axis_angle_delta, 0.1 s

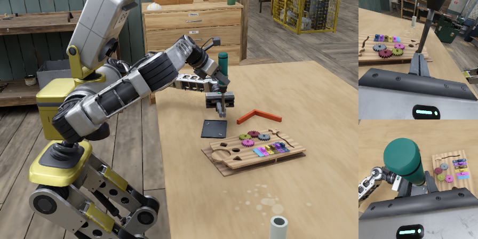R 481 131 234, 62 38 -68, 50 -86 -3, 33. L 480 145 92, 9 -98 -18, -100 -9 0, 2. Base. Camera 447 -1137 691, -9 90 -43, 100 8 -4

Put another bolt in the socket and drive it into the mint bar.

right position: 0.0 0.0 -0.7; rotation: -0.05 1.00 0.01 0.3; gripper: 0.1
left position: 0.0 0.0 0.2; rotation: -0.97 -0.24 0.01 0.5; gripper: 0.0
base: 0.0 0.0 0.0
